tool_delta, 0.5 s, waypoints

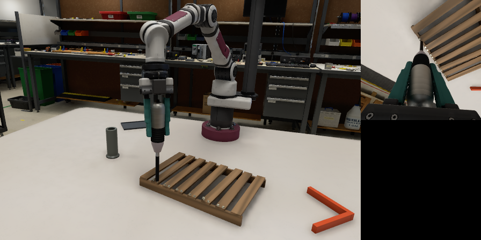R -51 242 645, 6 98 -18, 95 0 32, 36. Camera 428, 1 31 95, 100 -3 0

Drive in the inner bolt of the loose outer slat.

R500500498500500500490
